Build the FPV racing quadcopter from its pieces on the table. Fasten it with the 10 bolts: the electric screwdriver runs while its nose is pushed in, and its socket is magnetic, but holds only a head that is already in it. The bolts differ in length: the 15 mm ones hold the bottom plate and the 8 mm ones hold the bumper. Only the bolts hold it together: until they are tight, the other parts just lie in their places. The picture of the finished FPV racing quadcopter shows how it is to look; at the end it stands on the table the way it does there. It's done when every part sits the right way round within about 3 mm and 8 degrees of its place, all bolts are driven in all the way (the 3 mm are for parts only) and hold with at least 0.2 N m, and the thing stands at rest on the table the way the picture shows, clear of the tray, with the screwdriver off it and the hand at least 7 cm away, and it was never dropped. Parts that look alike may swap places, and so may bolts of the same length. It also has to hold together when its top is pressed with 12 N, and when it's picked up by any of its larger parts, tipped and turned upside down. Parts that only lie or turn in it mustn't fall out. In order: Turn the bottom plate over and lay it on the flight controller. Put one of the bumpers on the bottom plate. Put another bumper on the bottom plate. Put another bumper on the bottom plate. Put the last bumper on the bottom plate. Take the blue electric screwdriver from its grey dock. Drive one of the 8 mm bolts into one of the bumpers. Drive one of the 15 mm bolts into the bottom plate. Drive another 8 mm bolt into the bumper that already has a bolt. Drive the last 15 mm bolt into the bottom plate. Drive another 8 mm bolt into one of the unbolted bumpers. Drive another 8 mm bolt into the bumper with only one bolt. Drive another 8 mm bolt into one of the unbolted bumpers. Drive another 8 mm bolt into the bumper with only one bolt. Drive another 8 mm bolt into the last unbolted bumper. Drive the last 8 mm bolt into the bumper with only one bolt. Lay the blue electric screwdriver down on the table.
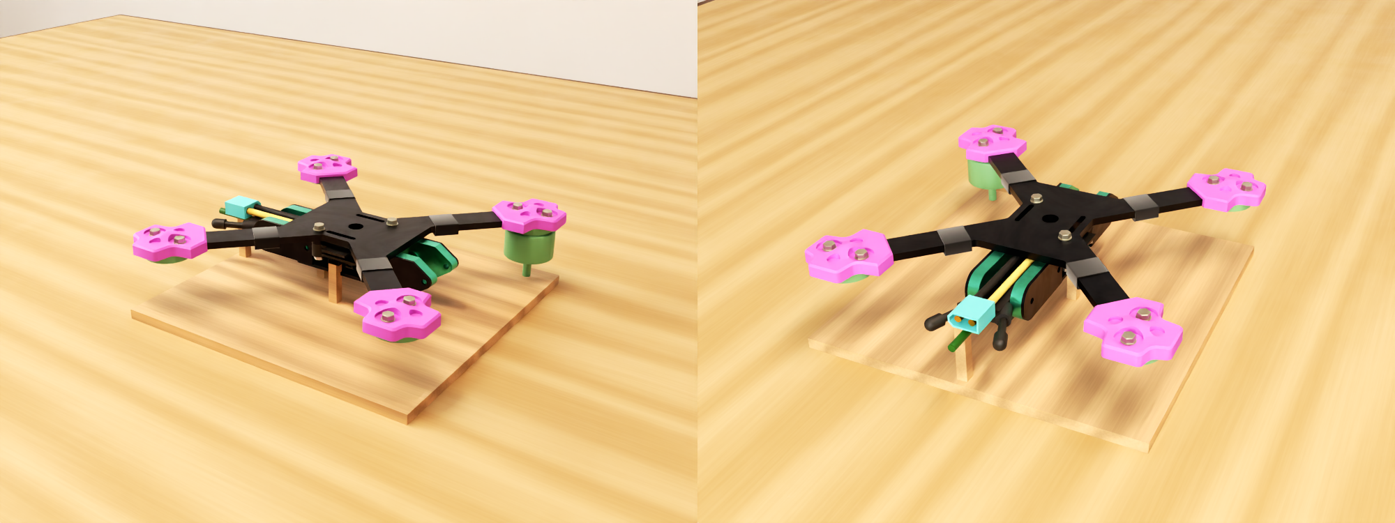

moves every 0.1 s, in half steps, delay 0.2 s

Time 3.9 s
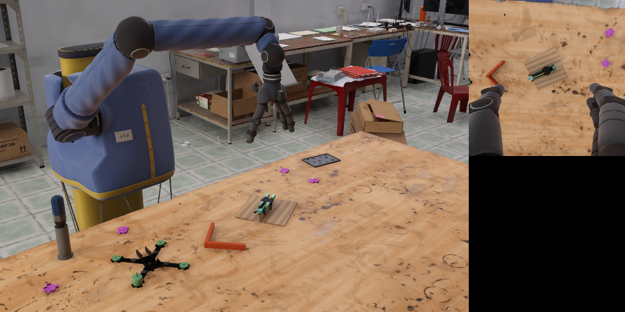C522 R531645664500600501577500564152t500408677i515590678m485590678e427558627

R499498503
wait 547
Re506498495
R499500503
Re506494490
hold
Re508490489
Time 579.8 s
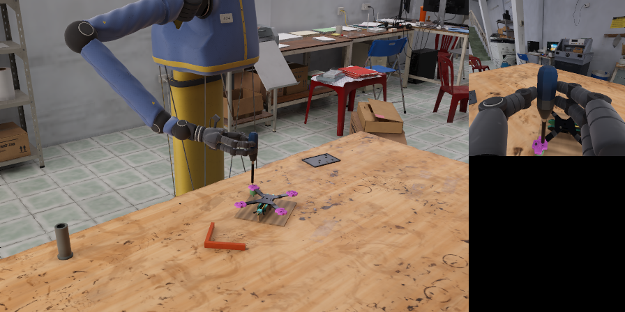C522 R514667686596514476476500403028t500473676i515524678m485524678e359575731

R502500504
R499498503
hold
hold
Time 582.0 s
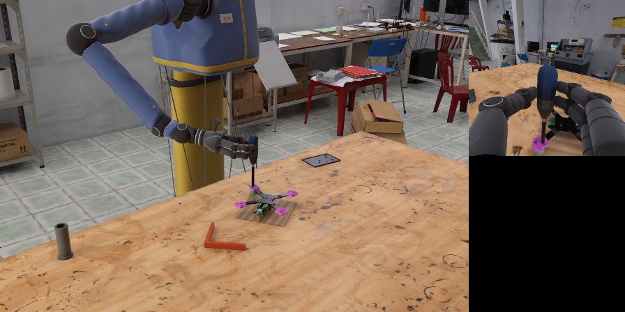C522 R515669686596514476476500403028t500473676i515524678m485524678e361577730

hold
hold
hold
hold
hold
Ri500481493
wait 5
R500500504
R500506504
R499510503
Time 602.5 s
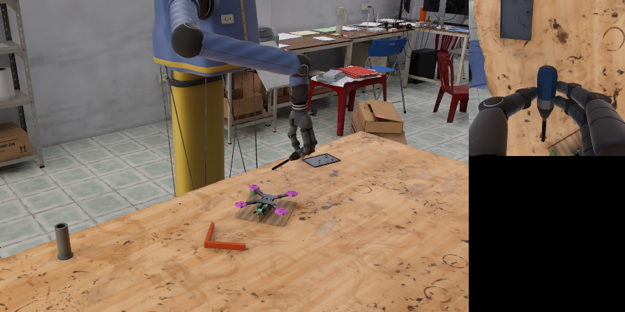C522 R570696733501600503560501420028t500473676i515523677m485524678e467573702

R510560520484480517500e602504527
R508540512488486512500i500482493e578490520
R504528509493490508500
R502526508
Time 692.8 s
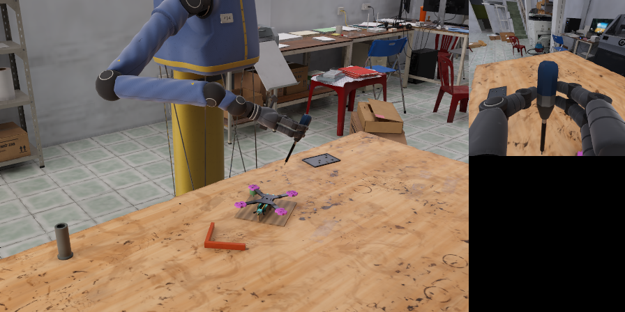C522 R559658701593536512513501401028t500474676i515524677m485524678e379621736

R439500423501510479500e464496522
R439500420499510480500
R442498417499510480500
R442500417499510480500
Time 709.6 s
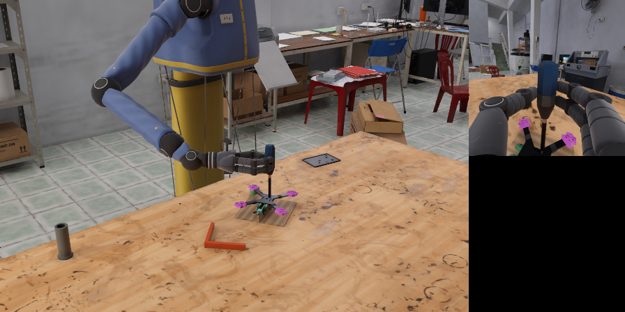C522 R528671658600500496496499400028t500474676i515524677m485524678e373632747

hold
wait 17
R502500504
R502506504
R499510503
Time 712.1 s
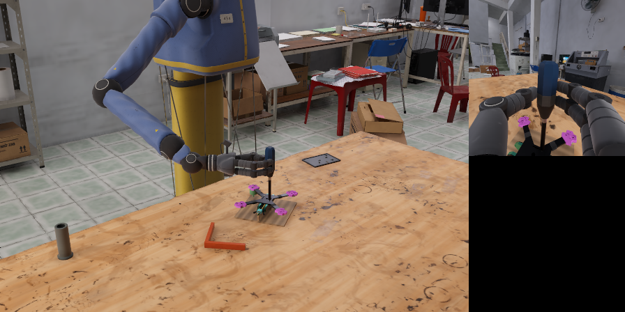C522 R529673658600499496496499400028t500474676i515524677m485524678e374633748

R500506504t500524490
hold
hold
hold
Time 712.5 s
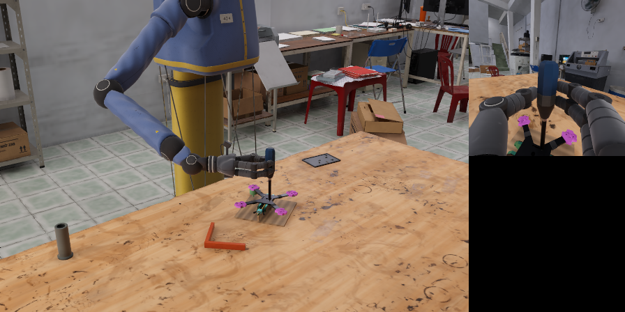C522 R529674658600499496496499400028t500474676i515524678m485524678e375634748

hold
R498506505
hold
hold
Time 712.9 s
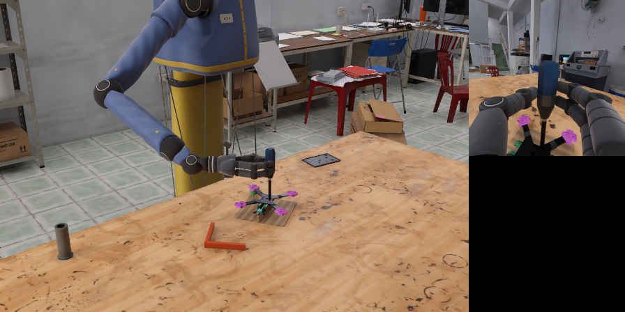C522 R529674658600499496496499400028t500474676i515524678m485524678e375634748

hold
hold
R498506505
hold
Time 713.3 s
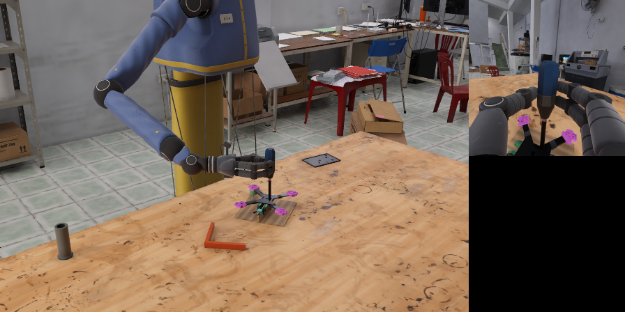C522 R529674658600499496496499400028t500474676i515524678m485524678e375634748

hold
hold
hold
R500506504
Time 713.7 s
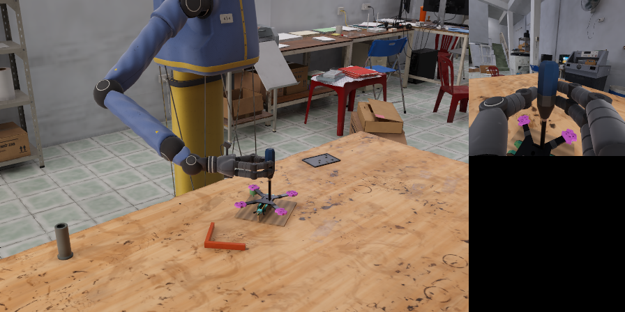C522 R529674658600499496496499400028t500474676i515524678m485524678e375634748

hold
hold
R498506505i500481493
hold
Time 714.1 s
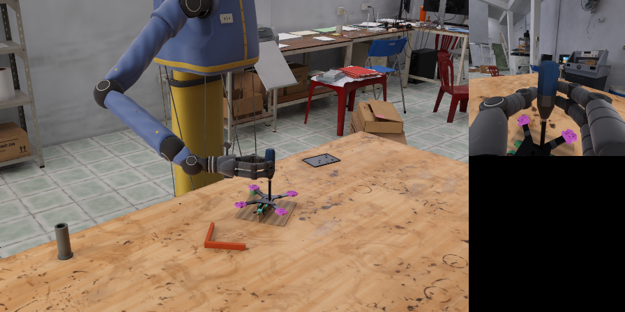C522 R529674658600499496496499400028t500474676i515524678m485524678e375634748

hold
hold
R498506505
hold
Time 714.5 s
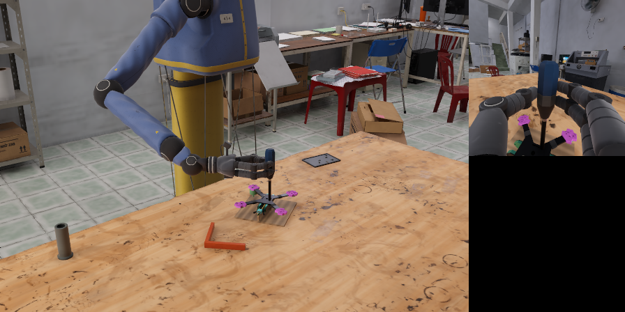C522 R529674658600499496496499400028t500474676i515524678m485524678e375634748

hold
R500506504
hold
R498506505
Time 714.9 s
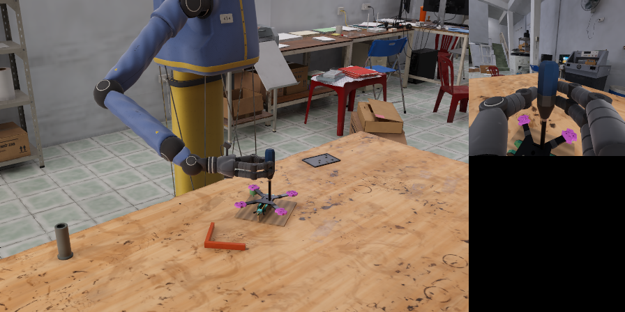C522 R529674658600499496496499400028t500474676i515524678m485524678e375634748

R498506505
hold
Rt500523491
R498506505
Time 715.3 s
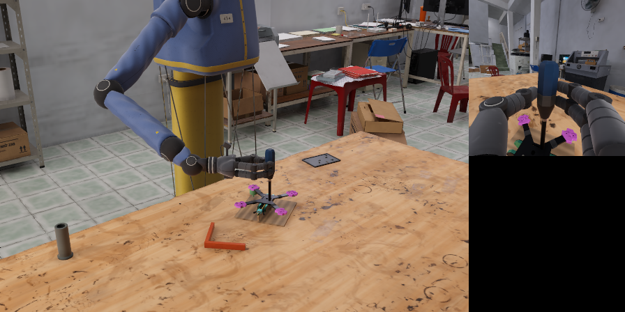C522 R529675658600499496496499400028t500474676i515524678m485524678e375634748

hold
hold
hold
R498506505
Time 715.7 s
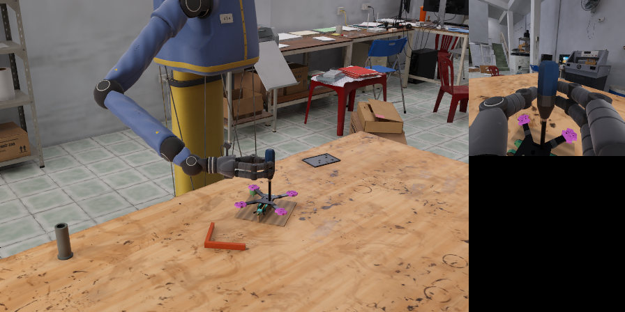C522 R529675658600499496496499400028t500474676i515524678m485524678e375634748

hold
R500506504
R500506504
hold
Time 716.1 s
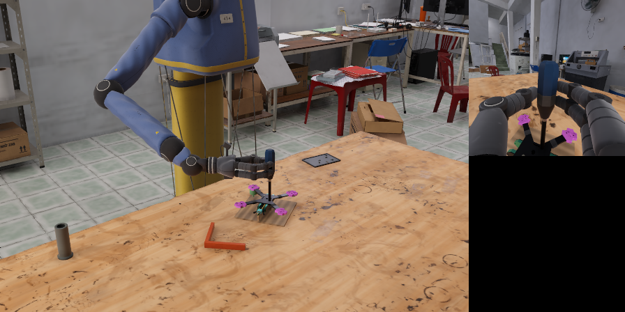C522 R529675658600499496496499400028t500474676i515524678m485524678e375634748

R498506505
hold
R498506505
hold
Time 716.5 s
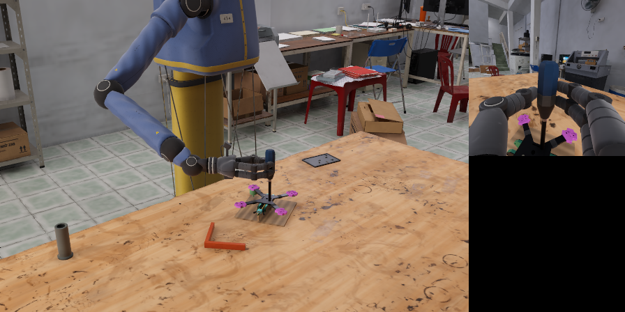C522 R529675658600499496496499400028t500474676i515524678m485524678e375634748

hold
R499506503i500479492m500479492
Rt500521492
Rm500480493
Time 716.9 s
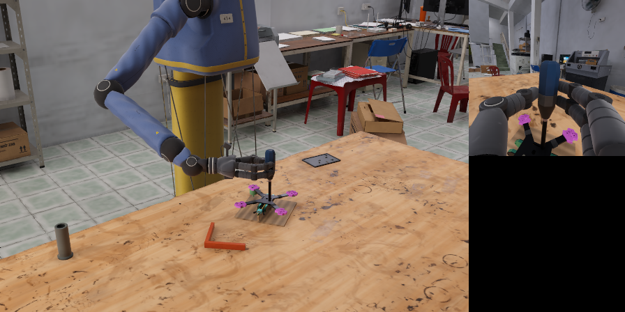C522 R529675658600499496496499400028t500475676i515525678m485525678e375634747

R498506505
hold
hold
hold
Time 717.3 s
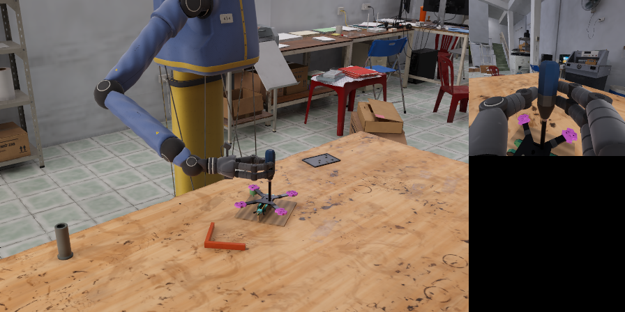C522 R529675658600499496496499400028t500475676i515525678m485525678e375634748

R500504504499500503500
R506498504499500507500
R517494503501500515500
R528492502501500524500
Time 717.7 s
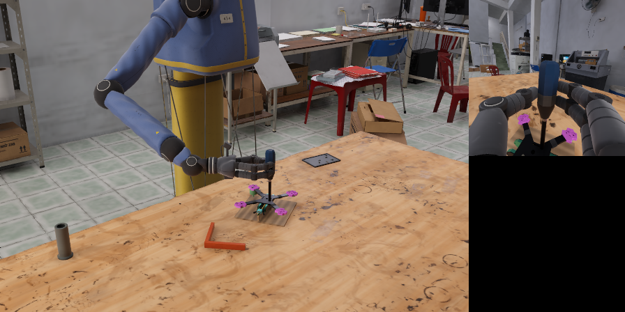C522 R529675658600501496496499400028t500475676i515525678m485525678e375633747

R537490502501500530500
R542494504502500537500
R545496505501500539500
R545500505500500538500
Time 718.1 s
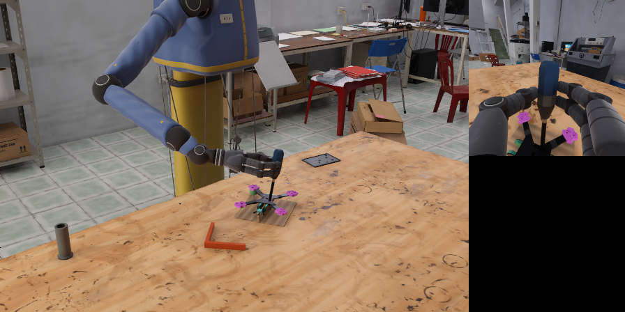C522 R537674658598521496496500400028t500475676i515525678m485525678e376625740

R541500502500500533500
R534490501501500526500
R528480502502500517500
R523468502500500509500
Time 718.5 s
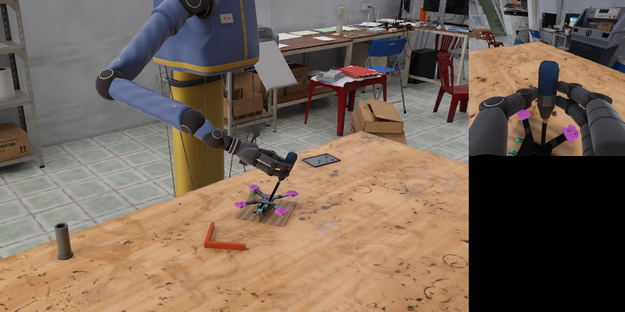C522 R545676658590543496496500400028t500474676i515525678m485525678e383619732

R519464502
R510474502
hold
R501494502
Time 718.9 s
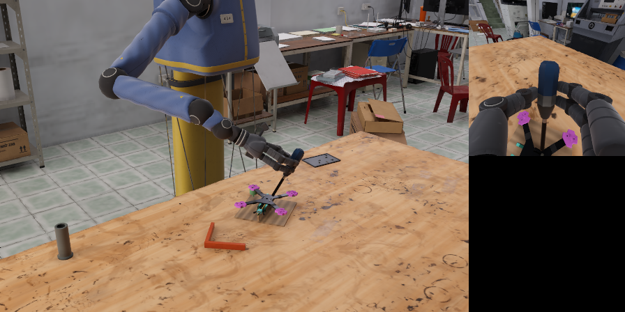C522 R549671658588547496496500400028t500474676i515525678m485525678e386618729

hold
hold
hold
hold
hold
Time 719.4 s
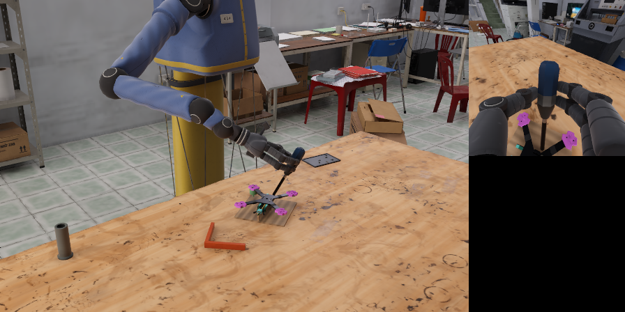C522 R549671657588547496496500400028t500474676i515525678m485525678e387618729

Rt500522492
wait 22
Rm500480492
hold
hold
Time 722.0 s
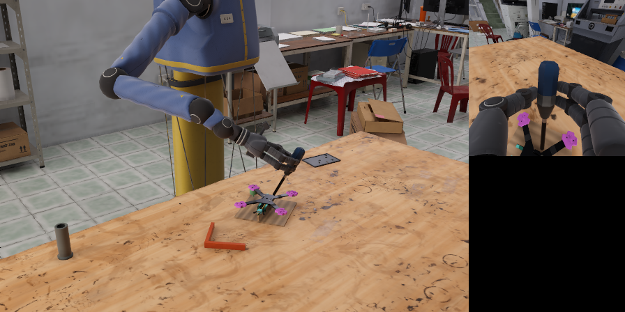C522 R549671657588547496496500400028t500474676i515525678m485524678e387618729

Ri500481493m500481493
hold
hold
hold
hold
hold
hold
hold
hold
hold
hold
hold
hold
hold
hold
hold
hold
hold
hold
hold
hold
hold
hold
hold
hold
hold
Rt500523491
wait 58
R500486504
R500476509
R502474523
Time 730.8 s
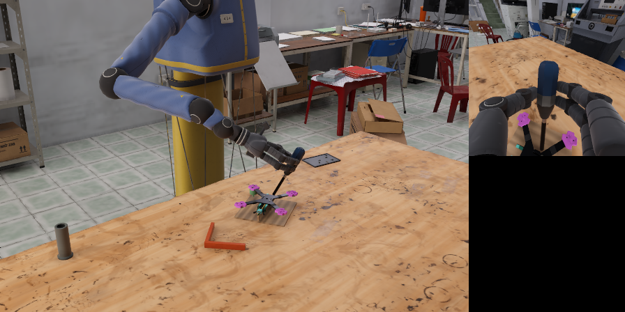C522 R549670658588547496496500400028t500474676i515524677m485524678e386618729

R507478543500500504500e489490501
R513486565502500513500
R519490582501498521500
R520498592500490529500
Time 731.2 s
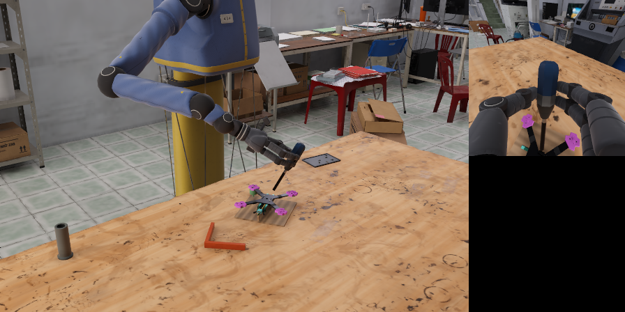C522 R550667663587549496496500400028t500474676i515524677m485524678e384615729

R520502592500482533500
R521506590499468536500
R525508588499456534500
R526508590497446530500
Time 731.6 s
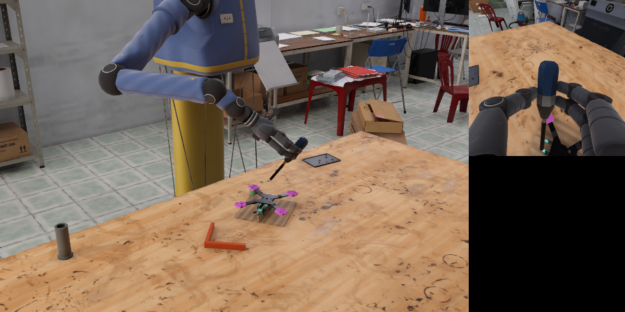C522 R554668682575566503504500400028t500474676i515524677m485524678e392613724

R524510595495442527500
R524510600494440520500e601488465
R524510604496438511500e583468465
R524512604500438504500e574446460
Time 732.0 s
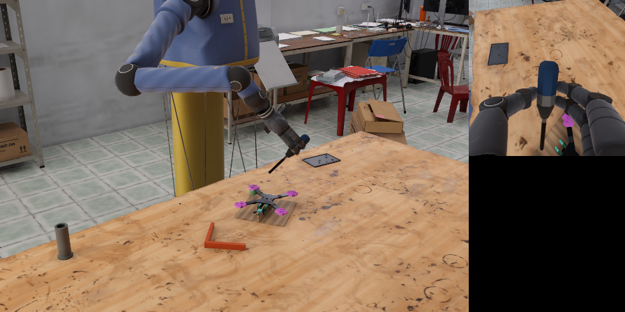C522 R559672704553580528546501411028t500474676i515524677m485524678e411611716

R523514602501440502500e577440461
R524514600501440502500e588460471
R527516598501440502500e603462475
R528518600501440502500e612448475
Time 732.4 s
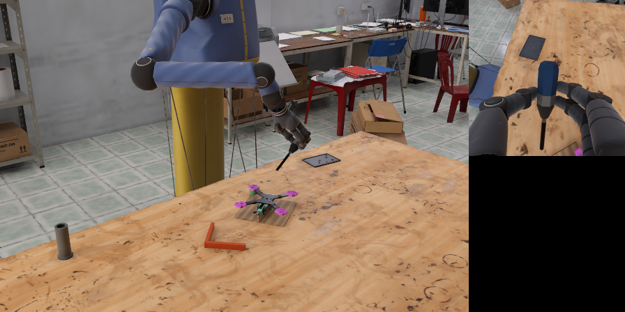C522 R564676726535581546579501438028t500474676i515524677m485524678e427601709

R524516601500440500500e617432475
R522514605500440500500e624426480
R519512604500440500500e636420488
R521510603501440502500e648418498
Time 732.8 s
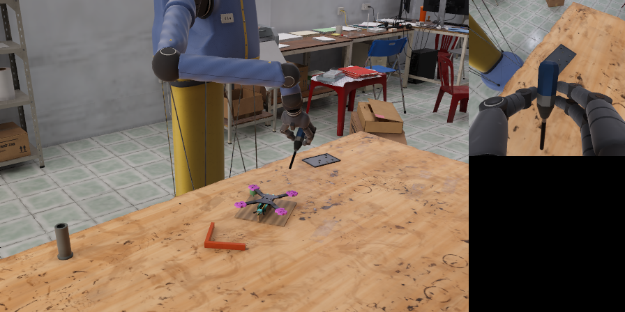C522 R568680744516581556596501472028t500474676i515524677m485524678e450589704

R523510602501440502500e652436511
R524510604500440500500e656442525
R525506603500442500500e656450538
R524504601498444501500
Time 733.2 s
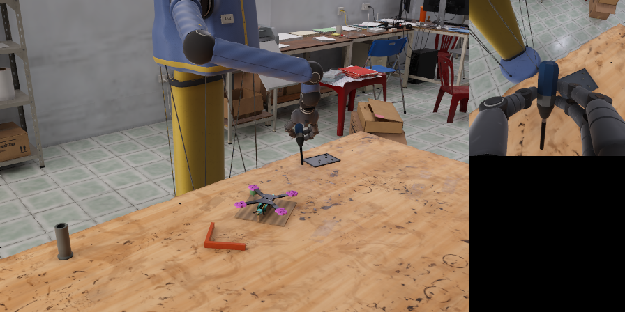C522 R572684768488581558598501520028t500474676i515524677m485524678e481575705

R523510598498446501500
R521510590500450500500e634484562
R518512574500458500500e620470560
R518514556498470501500e598468555
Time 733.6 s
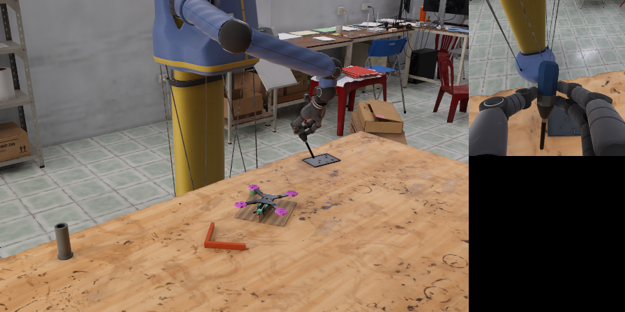C522 R576687788466581549583501556028t500474676i515524677m485524678e511570716

R515516541498482501500
R514516529500490500500
R513520514
R512516501
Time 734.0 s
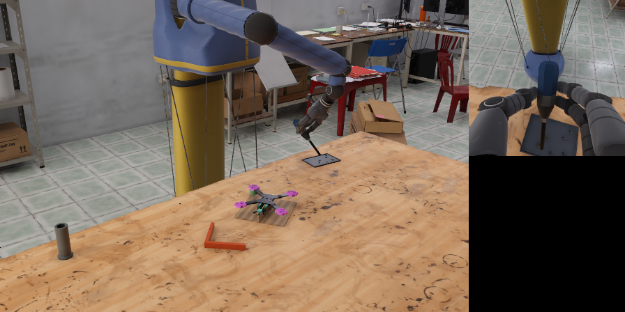C522 R580690797459581543573501568028t500474676i515524677m485524678e526567725

R506506499499500498500
hold
hold
hold
